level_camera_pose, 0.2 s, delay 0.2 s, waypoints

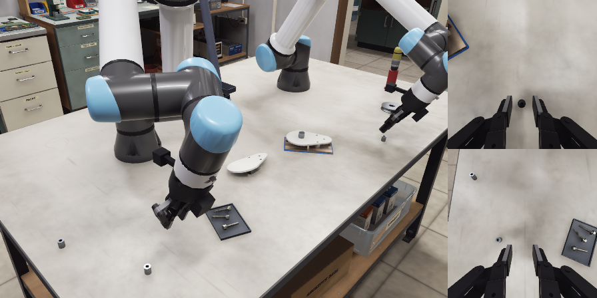R -95 499 609, -31 90 31, 70 0 71, 32. L 549 566 1159, -35 86 36, 71 -1 71, 32. Camera 628, 0 50 87, 100 0 0
R476625402469590531570500571032 L637642540465586536571499571032

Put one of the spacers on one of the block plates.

R465636394468590531570501571032
